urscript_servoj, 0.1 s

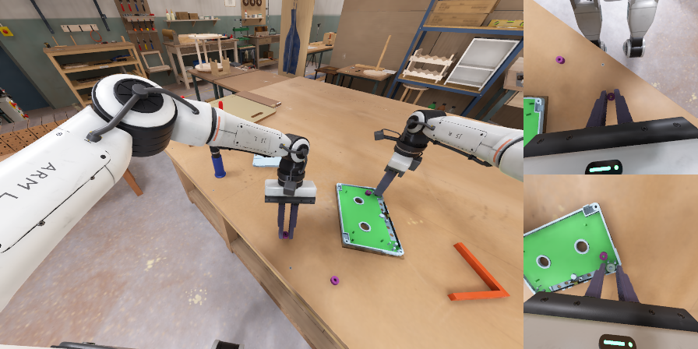R joints 92 27 -116 35 -68 77 -50, 629 -359 44, 0 -1 -100, 83 -56 0, 26. L joints 100 -3 -125 67 -45 72 58, 419 -26 32, -34 -3 -94, -9 100 0, 18. Torso joints 299. Base. Camera 152 11 513, 72 9 -68, 13 -99 0
servoj([1.5998, 0.4715, -2.0271, 0.6128, -1.1925, 1.3471, -0.8796]) # right
rq_move(204) # right
servoj([1.7498, -0.0546, -2.1892, 1.1675, -0.7827, 1.2552, 1.0166]) # left
rq_move(220) # left
set_torso([0.299])
set_base([0.000, 0.000, 0.0000])

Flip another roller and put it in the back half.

servoj([1.7542, -0.0536, -2.1858, 1.1673, -0.7798, 1.2623, 1.0162]) # left
rq_move(230) # left
set_base([0.000, 0.000, 0.0001])
